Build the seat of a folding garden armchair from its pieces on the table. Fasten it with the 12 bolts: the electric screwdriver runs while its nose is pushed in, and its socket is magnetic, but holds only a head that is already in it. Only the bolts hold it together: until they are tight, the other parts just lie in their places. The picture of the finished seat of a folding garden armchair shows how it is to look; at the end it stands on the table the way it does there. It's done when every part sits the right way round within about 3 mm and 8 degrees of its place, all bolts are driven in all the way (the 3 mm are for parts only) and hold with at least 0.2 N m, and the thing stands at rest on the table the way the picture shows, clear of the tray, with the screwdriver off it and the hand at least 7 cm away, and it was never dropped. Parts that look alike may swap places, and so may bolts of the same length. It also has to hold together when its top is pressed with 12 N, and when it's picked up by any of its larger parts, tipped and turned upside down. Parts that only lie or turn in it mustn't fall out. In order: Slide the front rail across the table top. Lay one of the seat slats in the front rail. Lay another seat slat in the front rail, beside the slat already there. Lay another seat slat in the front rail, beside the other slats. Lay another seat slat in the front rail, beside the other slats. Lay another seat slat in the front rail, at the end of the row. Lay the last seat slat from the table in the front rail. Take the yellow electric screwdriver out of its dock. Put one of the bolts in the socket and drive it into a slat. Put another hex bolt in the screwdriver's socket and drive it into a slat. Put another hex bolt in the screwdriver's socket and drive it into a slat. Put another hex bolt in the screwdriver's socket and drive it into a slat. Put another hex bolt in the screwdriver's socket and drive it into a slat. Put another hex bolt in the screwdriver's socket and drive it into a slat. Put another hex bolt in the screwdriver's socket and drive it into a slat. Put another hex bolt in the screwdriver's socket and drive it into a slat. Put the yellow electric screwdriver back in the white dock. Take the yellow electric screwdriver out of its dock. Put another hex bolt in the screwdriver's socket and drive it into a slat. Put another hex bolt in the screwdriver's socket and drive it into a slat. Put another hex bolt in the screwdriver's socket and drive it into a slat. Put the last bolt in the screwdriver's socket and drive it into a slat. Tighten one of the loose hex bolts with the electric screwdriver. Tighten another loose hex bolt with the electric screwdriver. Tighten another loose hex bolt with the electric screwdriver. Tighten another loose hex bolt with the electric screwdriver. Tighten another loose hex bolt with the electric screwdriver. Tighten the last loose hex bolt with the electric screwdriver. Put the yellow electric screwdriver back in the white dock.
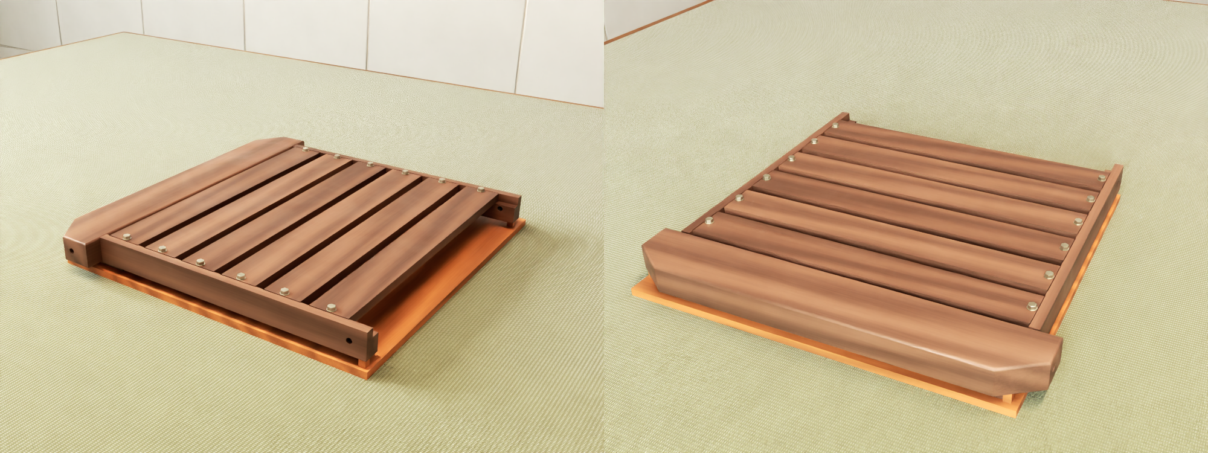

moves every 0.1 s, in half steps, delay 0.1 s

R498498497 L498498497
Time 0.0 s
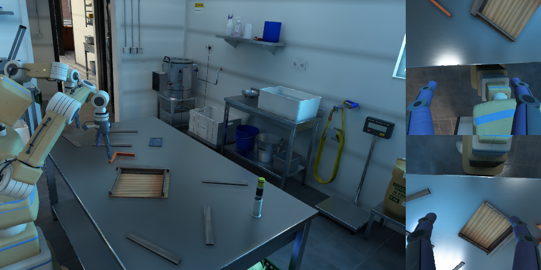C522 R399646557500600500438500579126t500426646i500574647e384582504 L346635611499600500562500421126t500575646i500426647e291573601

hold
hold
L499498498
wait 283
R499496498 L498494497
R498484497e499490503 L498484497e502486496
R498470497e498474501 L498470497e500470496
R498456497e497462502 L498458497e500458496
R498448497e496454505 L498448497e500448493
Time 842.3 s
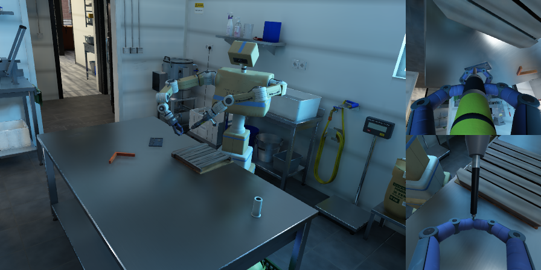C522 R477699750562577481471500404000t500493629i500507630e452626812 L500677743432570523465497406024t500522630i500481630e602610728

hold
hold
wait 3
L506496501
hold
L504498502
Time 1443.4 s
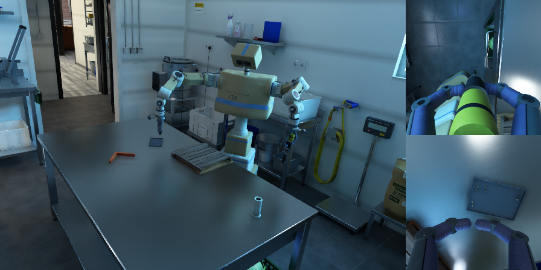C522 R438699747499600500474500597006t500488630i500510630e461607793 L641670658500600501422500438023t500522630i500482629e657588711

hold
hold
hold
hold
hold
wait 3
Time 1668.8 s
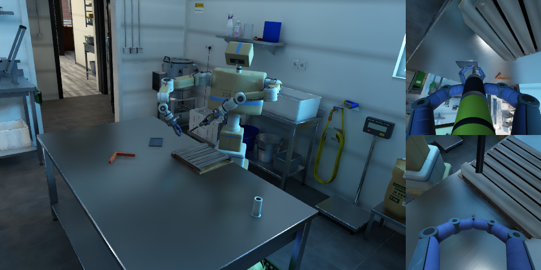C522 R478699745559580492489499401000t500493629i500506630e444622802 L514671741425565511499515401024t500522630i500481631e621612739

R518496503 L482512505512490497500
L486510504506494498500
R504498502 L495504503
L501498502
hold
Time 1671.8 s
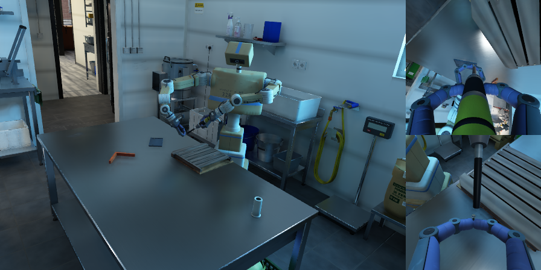C522 R483698745563577491486500401000t500493629i500506630e444624803 L508675741425566511508526404024t500522630i500481631e616616741

L497504507
R502494503 L497504507
hold
L502498503
hold
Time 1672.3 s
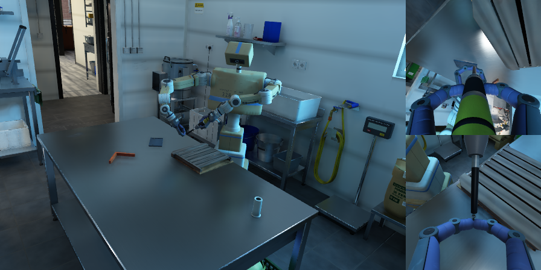C522 R483698745563577491486500401000t500493629i500506630e444624803 L507677742425566511508526404024t500522630i500481631e614617742

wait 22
L501496502
L499496503
Rt500502498 L499496503
L499498503
hold
hold
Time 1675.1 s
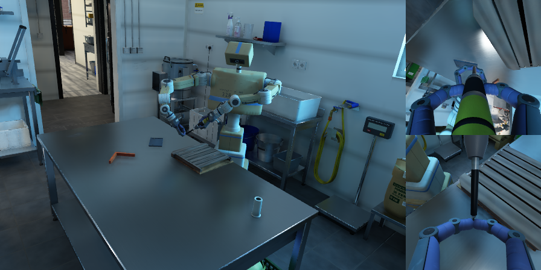C522 R483698745563577491486500401000t500493629i500506630e444624803 L506677742425566511508526404024t500522630i500481631e613617742

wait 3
L504496500
L504498502
hold
L502496503i500530478
R504496502
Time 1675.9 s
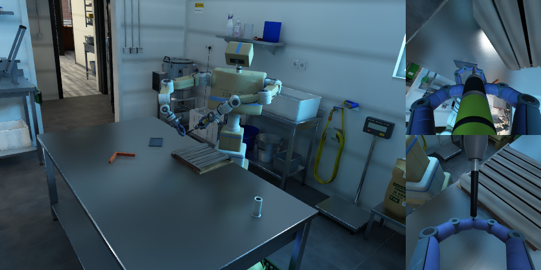C522 R483698745563577491486500401000t500493629i500506630e444624803 L506677742425566511508526404024t500522630i500481631e613617742

L503494501
hold
hold
L505496504
L502496503
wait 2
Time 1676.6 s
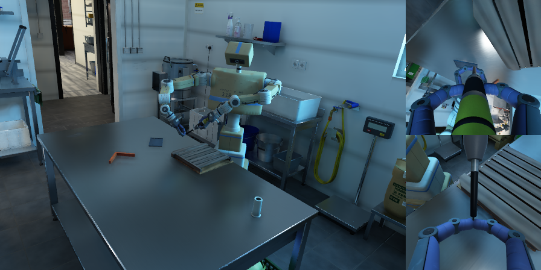C522 R483698745563577491486500401000t500493629i500506630e444624803 L506677742425566511508526404024t500522630i500481631e613617742

hold
L503496501507494500500
L504496502512492500500
L502496503496504500500
L502496503479516501500
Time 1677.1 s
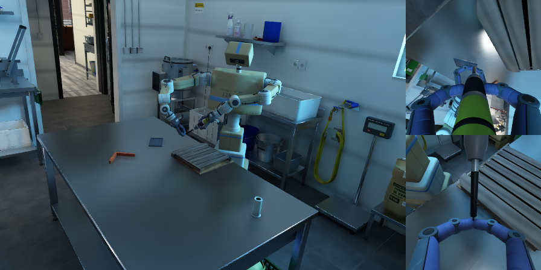C522 R483698745563577491486500401000t500493629i500506630e444624803 L506677742425565512511530405024t500522630i500481631e613618742

L502496503491508501500
L502496503509492499500
hold
L502496503500500500500e494494502
hold
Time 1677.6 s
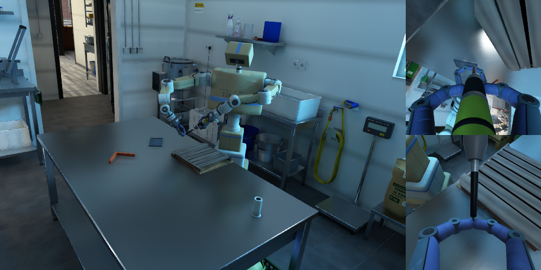C522 R483698745563577491486500401000t500493629i500506630e444624803 L506677742425566511509527404024t500522630i500481631e613618742

hold
hold
hold
hold
hold
hold
hold
Rt500502499
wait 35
R504498502t500501499i500498499
Rt500501500i500499500
Rt500498500i500502500
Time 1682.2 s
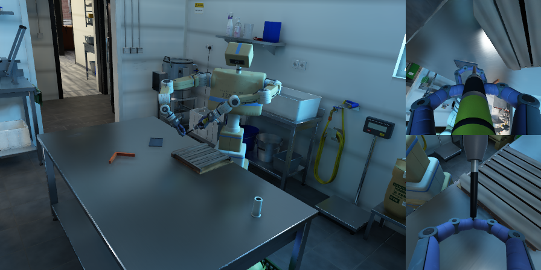C522 R483698745563577491486500401000t500493629i500506630e444625803 L506677742425566511508526404024t500522630i500481631e613617742

Rt500496500i500504500
Rt500493500i500507500
hold
hold
Ri500502500
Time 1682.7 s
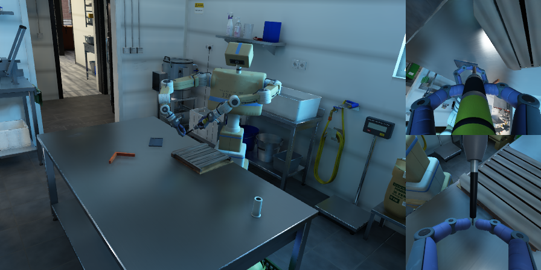C522 R483698745563577491486500401008t500487629i500511630e444625803 L506677743425566511508526404024t500522630i500481631e612617742

Rt500499500i500502500
Rt500499501
R498492504 L512492500
R483482506499500503500e500482496 L527480497
R465476515498498508500 L547470492503498498500
R446480530497494518500 L566472484507492493500
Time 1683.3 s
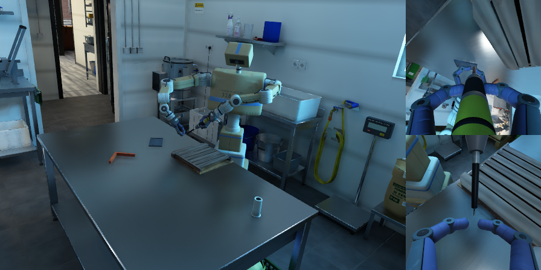C522 R480696745562578491487500401013t500485630i500514630e444623803 L509675742425566511508526404024t500522630i500481631e615616741

R429492545498490530500t500501500i500499500 L581482475510488486500
R419500552496488535500 L593488467515484483500
R418504554498486537500t500502499 L601492464518482479500
R418504554499486539500t500503498i500496498e487470527 L601492462519478478500
R418504554501486539500t500503498i500496498 L598492461517478478500
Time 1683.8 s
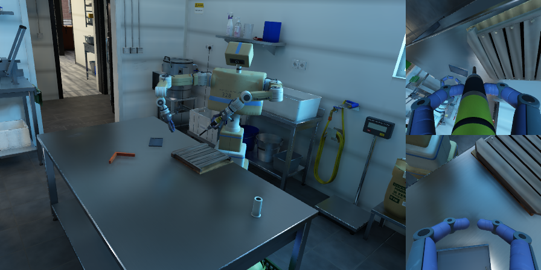C522 R462696756543590493495495400012t500486630i500514630e439617812 L528672735432573510523534409024t500522630i500481631e630610736

R417506553500486538500t500503499i500496498 L598492461517478478500
R421508550502486537500e492484524 L600496460517476478500
R424506548502486537500i500498500 L602494459515474479500
R436502541503488531500t500501500 L602492459512476478500
R453500530502490522500t500501500i500498500 L602490459512476478500e535470506
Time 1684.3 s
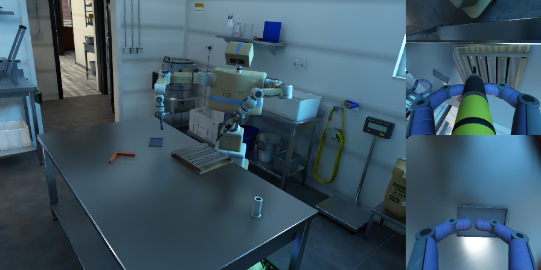C522 R438699770510600498511497401003t500489629i500509628e436612821 L556672723446584508550539423024t500522630i500481631e645604735

R470500519502494515500t500499501i500502502e499498503 L602492459512474478500
R488500510501498509500 L603492461512472478500
R499496503 L601492462510472479500
Rt500499501 L603494461510474479500
L606496461509472480500
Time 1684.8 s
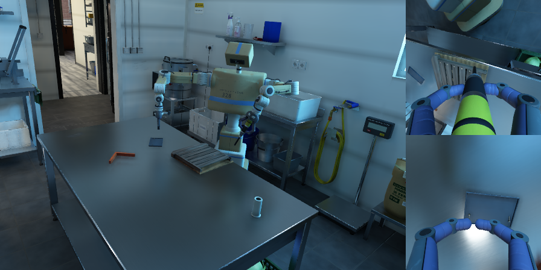C522 R432699773501600499515499401005t500489629i500510630e436611824 L580671713459591506571535439024t500522630i500481631e655598737

L608494462508472479500
R503496501 L605496464506472480500e509480506
L602496463506472480500e503472508
L603496461506470480500
L601494462503470479500
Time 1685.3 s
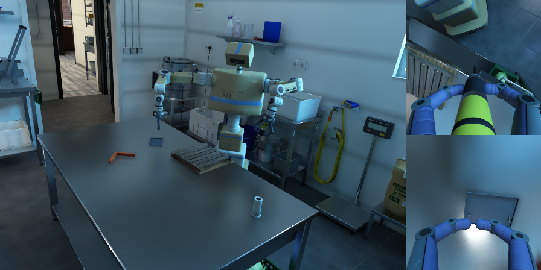C522 R432699773500600499515499401006t500488630i500511630e436611824 L609671701476597504590523464024t500522630i500481631e660593739

L600494463502470480500e488480503
L601494462502470480500
L600492460499472479500
L593496464497474481500
L585496470498476482500
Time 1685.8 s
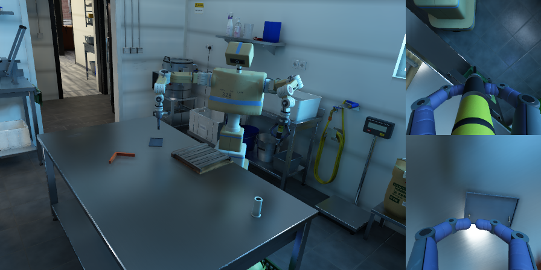C522 R432700773500600499515499401006t500488630i500511630e436611824 L635670690493600501599508490024t500522630i500481631e659590740

L562496477499480487500
L541494486497488492500
L518496495
L508496502499498498500
hold
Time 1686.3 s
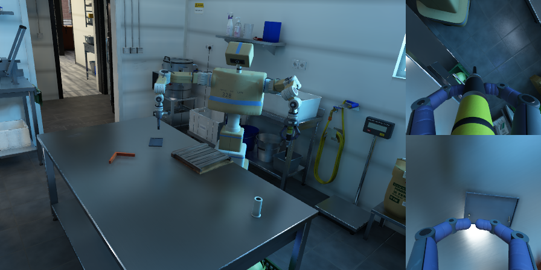C522 R432699773500600499515499401006t500488630i500511630e436611824 L647670684500600500600500502024t500522630i500481631e654592739

hold
hold
hold
hold
hold
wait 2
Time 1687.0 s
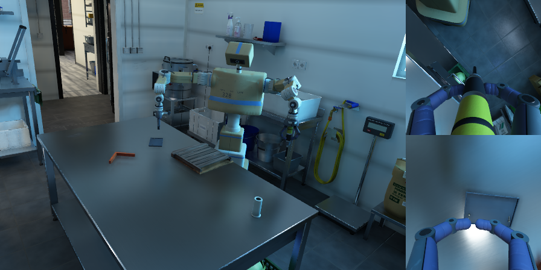C522 R432699773500600499515499401006t500488630i500511630e436611824 L647670684500600500600500502024t500522630i500481631e654592739

hold
hold
hold
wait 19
B500500499
B501501492
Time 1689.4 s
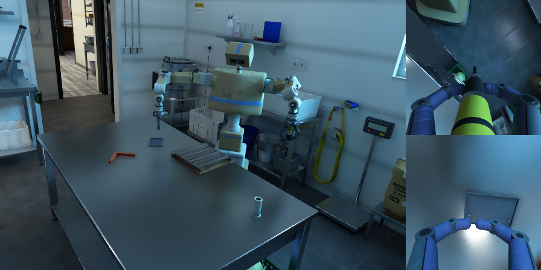C522 R432699773500600499515499401006t500488630i500511630e436611824 L647670684500600500600500502024t500522630i500481631e654592739

B502503482
B503506472
B504508462
B506509451
B507510442
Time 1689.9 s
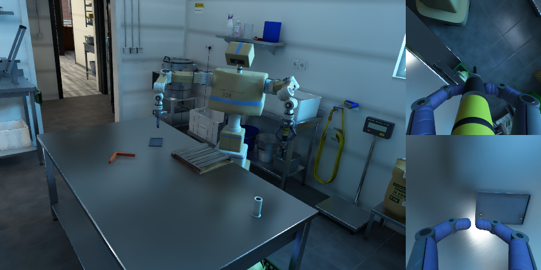C522 R430699783500600499507499400006t500488630i500511630e438611833 L637670678500600500600500494024t500522630i500481631e648592731

B507511436
B508513429
B509514424
B509515419
B509515418
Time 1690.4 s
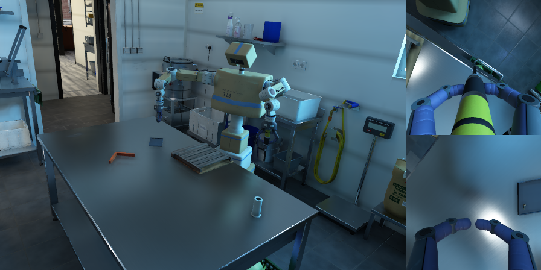C522 R428700811500600499486499401006t500488630i500511630e448611861 L608670664500600500596500473024t500522630i500481631e628592711

B510514418
B510514418
B510515419
B509514424
B508513430
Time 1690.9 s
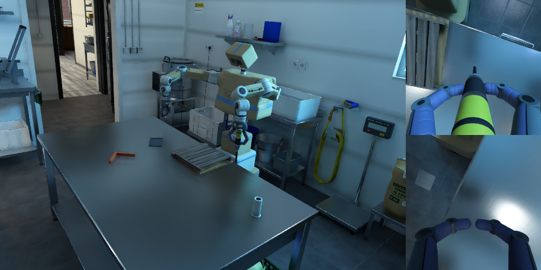C522 R435700848500600499457499410006t500488630i500511630e469611891 L564670655500600500584500446024t500522630i500481631e597592695

B507511437
B506510444
B505508453
B504507464
B503505474
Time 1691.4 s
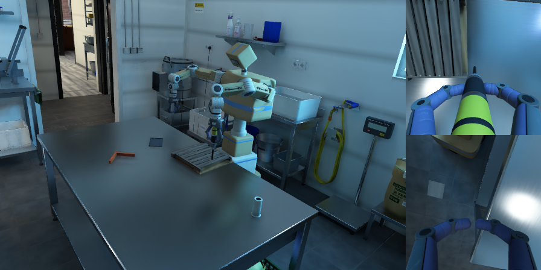C522 R449699877500600499436499423006t500488630i500511630e489611908 L527670658500600500568500427024t500522630i500481631e572592689

B502503485
B500503491
B494510486
B488521471
B482533454
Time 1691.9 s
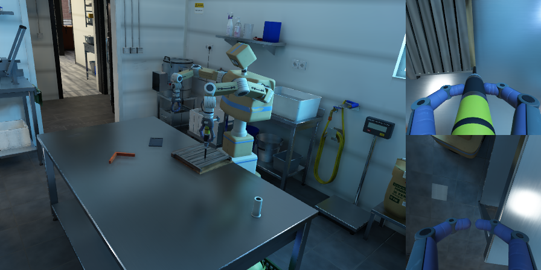C522 R455700884500600499431499428006t500488630i500511630e498611912 L518670660500600499563499423024t500522630i500481631e565592688

B478541442
B475545436
B475546435
B477542441
B481535451
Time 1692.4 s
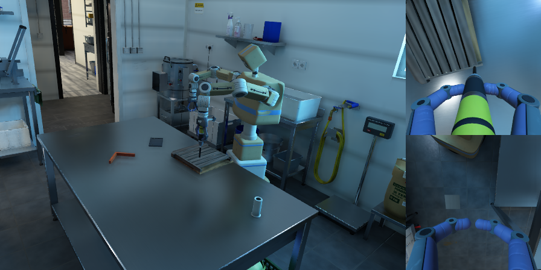C522 R490699893499600499419499441006t500488630i500511630e540611913 L510670662500600500548500412024t500522630i500481631e561592680

B487524466
B494511484
hold
hold
hold
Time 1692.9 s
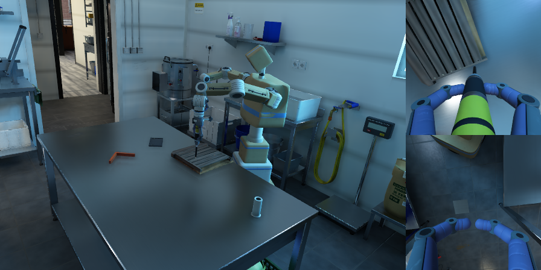C522 R513699896499600500412499452006t500488630i500511630e561611911 L505670664500600500537500407024t500522630i500481631e557592677

hold
hold
hold
hold
hold
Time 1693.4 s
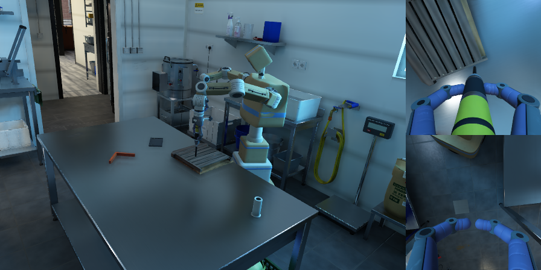C522 R513699896499600499412499452006t500488630i500511630e561611911 L504670664500600500537500407024t500522630i500481630e558592677

hold
hold
hold
hold
hold
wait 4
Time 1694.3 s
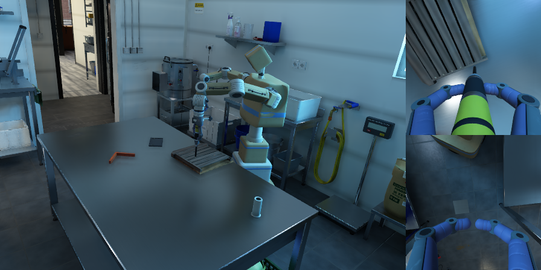C522 R513699897500600499412499452006t500488630i500511630e561611911 L504670664500600500537500407024t500522630i500481630e558592677

hold
hold
hold
hold
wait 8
L502504503502500499500
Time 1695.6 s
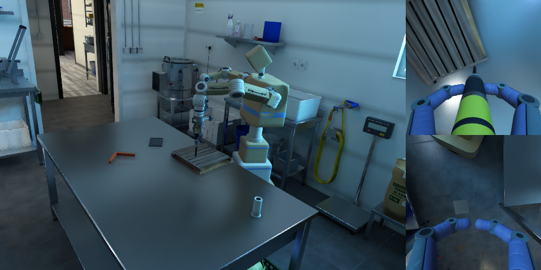C522 R513699897500600499412499452006t500488630i500511630e561611911 L504670664500600500537500407024t500522630i500481630e558592677

L496518512504500500500
L492526514504500500500
L496522512504500500500
L500512507
L502506503502500499500
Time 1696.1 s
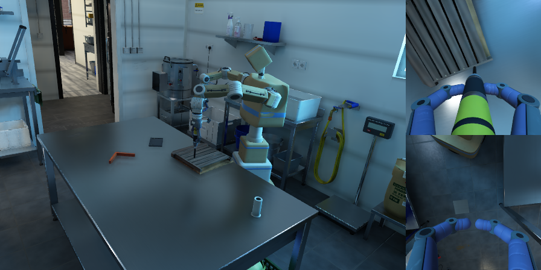C522 R513700897500600499412499452006t500488630i500511630e561611911 L502674667501600502537502407024t500522630i500481631e555596680

L506504501
L507504500
L506504498
L506502498
L504500500
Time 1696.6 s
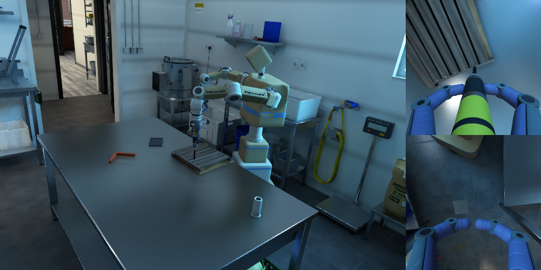C522 R513699897499600499412499452006t500488630i500511630e561611911 L502677667501600503537502407024t500522630i500481630e554598681

hold
hold
hold
hold
hold
hold
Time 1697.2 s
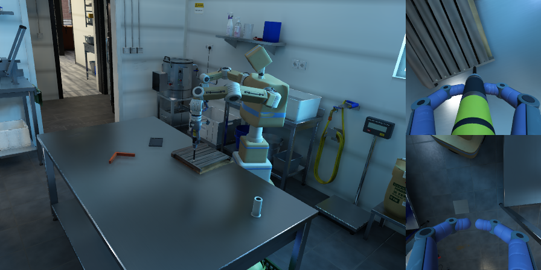C522 R513699897500600499412499452006t500488630i500511630e561611911 L502677667501600503537502407024t500522630i500481630e554598681

L507498500
hold
hold
hold
hold
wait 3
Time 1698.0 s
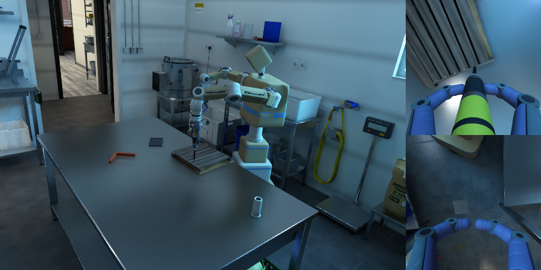C522 R513699897500600499412499452006t500488630i500511630e561611911 L502677667501600503537502407024t500522630i500481630e554598681

hold
hold
hold
hold
hold
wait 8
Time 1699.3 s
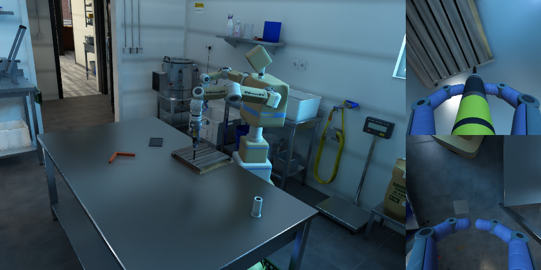C522 R513699897500600499412499452006t500488630i500511630e561611911 L502677667501600503537502407024t500522630i500481630e554598681

hold
hold
hold
hold
hold
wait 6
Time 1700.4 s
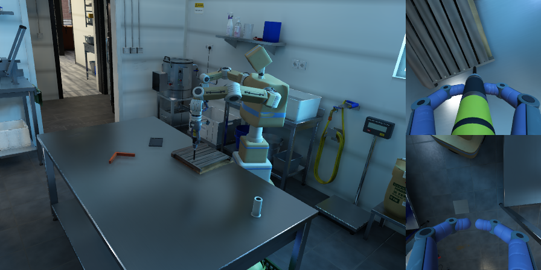C522 R513699897500600499412499452006t500488630i500511630e561611911 L502677667501600503537502407024t500522630i500481630e554598681

hold
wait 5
L506500501
L507504503
L507508503
L508510502
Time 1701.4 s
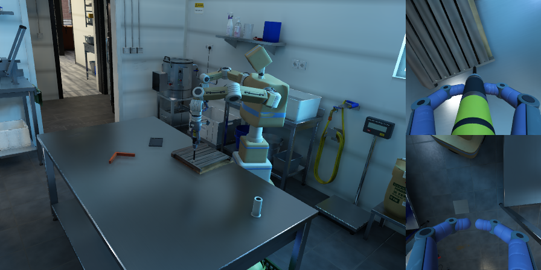C522 R513699897500600499412499452006t500488630i500511630e561611911 L502678667501600503537502407024t500522630i500481630e554599681

L507508503
L506504501
L506502501
L506502501
hold
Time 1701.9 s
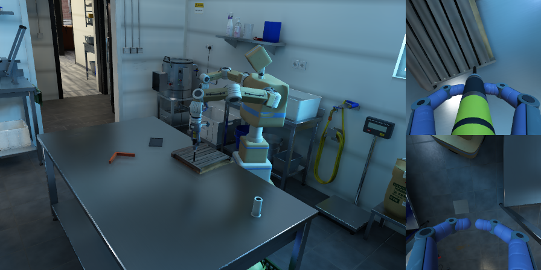C522 R513699897500600499412499452006t500488630i500511630e561611911 L502680668501600503537502407024t500522630i500481630e554600680

hold
hold
L506498498
hold
L509496499
hold
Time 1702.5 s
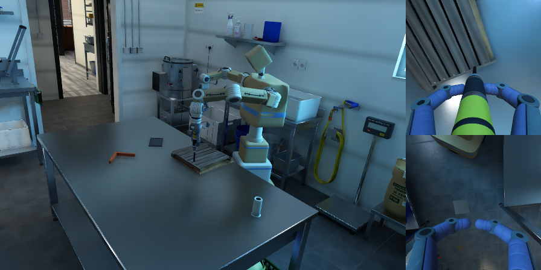C522 R513699897499600499412499452006t500488630i500511630e561611911 L502681668501600503537502407024t500522630i500481630e554600680

L506496501
L503496501
L503498501
hold
L508498497
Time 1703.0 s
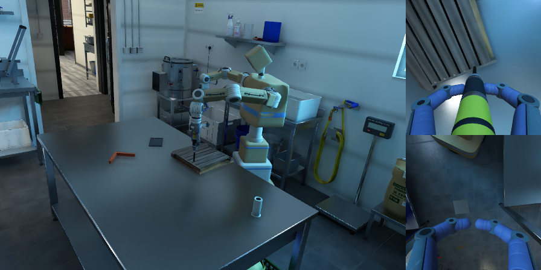C522 R513700897500600499412499452006t500488630i500511630e561611911 L502681668501600503537502407024t500522630i500481630e554600680

L509496499
L508496502
L505498504
hold
L504500500
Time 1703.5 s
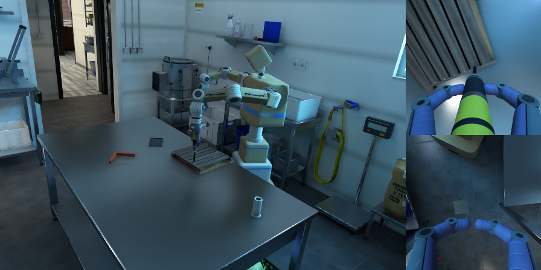C522 R513699897499600499412499452006t500488630i500511630e561611911 L502681668501600503537502407024t500522630i500481630e554600680

hold
hold
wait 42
L506496501
L506492501
hold
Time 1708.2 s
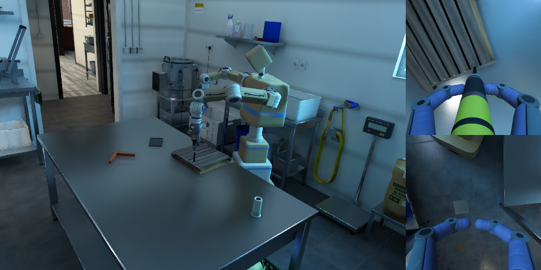C522 R513700897500600499412499452006t500488630i500511630e561611911 L502681668502600503537502407024t500522630i500481630e554601680

L506492498
hold
L507496496
L505500497
L506502498
